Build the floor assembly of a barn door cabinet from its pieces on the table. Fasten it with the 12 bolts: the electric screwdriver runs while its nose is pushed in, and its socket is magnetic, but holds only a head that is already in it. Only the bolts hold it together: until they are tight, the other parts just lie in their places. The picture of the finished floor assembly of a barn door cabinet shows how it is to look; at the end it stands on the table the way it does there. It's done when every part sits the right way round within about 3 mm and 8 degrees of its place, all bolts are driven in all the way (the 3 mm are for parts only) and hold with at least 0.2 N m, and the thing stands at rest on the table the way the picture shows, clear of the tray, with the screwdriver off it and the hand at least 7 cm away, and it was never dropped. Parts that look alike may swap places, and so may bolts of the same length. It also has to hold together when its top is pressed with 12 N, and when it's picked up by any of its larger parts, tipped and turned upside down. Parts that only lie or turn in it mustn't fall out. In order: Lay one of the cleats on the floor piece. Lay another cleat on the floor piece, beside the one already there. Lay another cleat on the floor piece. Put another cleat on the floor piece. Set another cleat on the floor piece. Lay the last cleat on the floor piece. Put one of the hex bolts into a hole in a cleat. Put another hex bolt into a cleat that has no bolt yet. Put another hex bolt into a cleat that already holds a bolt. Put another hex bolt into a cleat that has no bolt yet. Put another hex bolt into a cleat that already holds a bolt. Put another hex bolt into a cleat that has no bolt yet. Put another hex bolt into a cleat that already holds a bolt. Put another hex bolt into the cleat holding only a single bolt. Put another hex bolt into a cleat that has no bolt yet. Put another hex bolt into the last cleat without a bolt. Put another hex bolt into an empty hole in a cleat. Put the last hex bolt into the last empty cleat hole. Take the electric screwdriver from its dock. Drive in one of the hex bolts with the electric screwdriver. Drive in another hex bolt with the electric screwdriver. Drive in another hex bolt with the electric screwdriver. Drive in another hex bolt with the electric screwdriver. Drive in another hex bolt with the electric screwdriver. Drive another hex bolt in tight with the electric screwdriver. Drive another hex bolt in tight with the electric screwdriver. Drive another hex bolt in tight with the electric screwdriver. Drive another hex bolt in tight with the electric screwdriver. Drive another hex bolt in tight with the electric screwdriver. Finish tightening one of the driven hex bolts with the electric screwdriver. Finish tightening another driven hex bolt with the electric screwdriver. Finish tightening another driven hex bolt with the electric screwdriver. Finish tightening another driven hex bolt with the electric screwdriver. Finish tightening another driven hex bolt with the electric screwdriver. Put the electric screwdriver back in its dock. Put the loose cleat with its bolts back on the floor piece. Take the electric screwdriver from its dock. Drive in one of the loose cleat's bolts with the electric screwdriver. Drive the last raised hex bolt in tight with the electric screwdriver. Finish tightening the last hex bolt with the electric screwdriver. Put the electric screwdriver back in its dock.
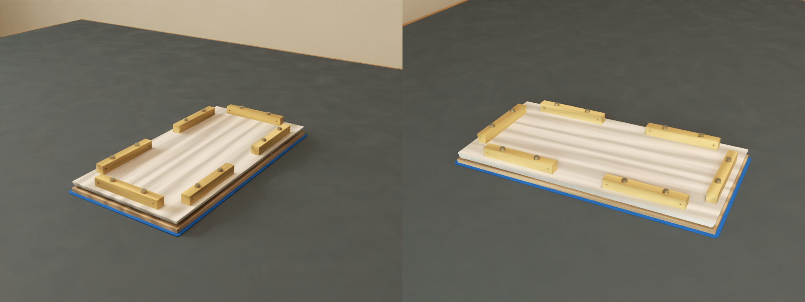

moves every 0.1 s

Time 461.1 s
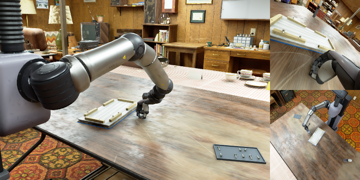C516 R506606520480597488449500586000t515533590i516545591m506536559r492534552e495519459

R498480502504510492500
R497477503505514489500
R496476506506516486500
R495476508506516484500
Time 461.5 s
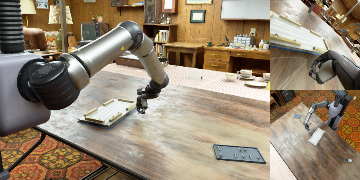C516 R506600521488599495460500592000t515533590i516545591m506536559r492534552e493509455

R495477513505516483500e476467496
R494479517505514481500
R493481522505512480500
R492483527505508478500
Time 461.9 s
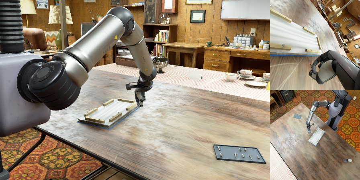C516 R505593526507600501476501597000t515533590i516545591m506536559r492534552e486499455

R491486530505504478500
R490489532505499478500
R490493532505494479500
R490496530505489480500
